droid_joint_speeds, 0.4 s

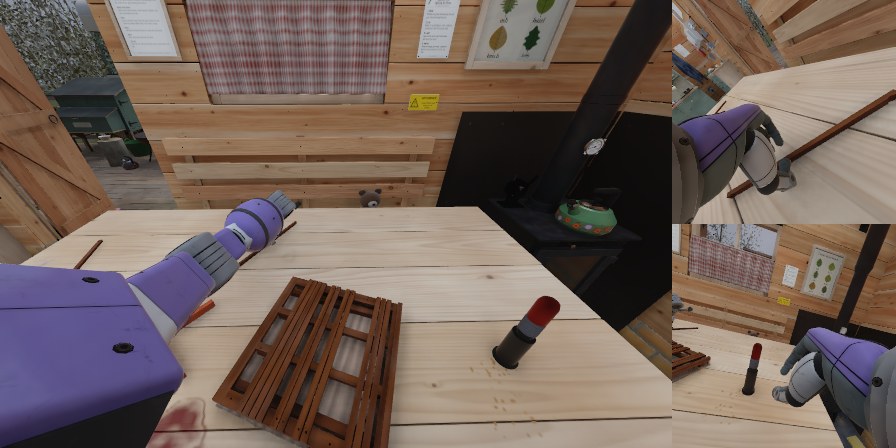R joints 75 96 -55 117 147 -25 -41, 468 -273 231, 19 53 -83, 82 37 43, 11, tips 15 29 124, 15 65 125, 7 44 74, -10 40 66. L joints 75 47 -25 44 10 -81 84, 510 645 21, -2 7 -100, 15 -99 -7, 12, tips 17 -28 106, 17 -66 108, 6 -43 74, -10 -40 66. Torso joints 379. Base. Head 38 34. Camera 172 55 517, 66 51 -55, 62 -79 0

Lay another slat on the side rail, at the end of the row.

[0.00, 0.00, 0.00, 0.00, 0.00, 0.00, 0.00, 0.89, 0.000, 0.000, 0.000, 0.000, 0.000, 0.000, 0.000, 0.000, 0.000, 0.000, 0.000, 0.000, 0.03, -0.04, -0.02, -0.13, -0.03, 0.11, -0.01, 0.88, 0.000, 0.000, 0.000, 0.000, 0.000, 0.000, 0.000, 0.000, 0.000, 0.000, 0.000, 0.000, 0.000, 0.000, 0.000, 0.000, 0.00, 0.00]
